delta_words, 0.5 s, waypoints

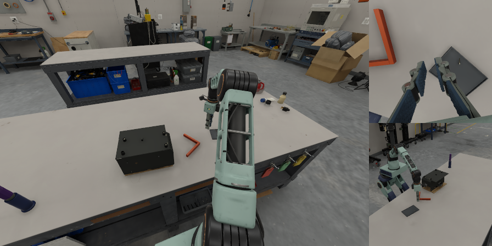R 158 595 682, -2 100 -1, 52 2 85, 21. Base. Camera 691, 0 65 76, 100 0 0

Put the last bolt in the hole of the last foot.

R right 74 down 45 away 32 tipaway 1 cw 12 tipright 1 B500500500
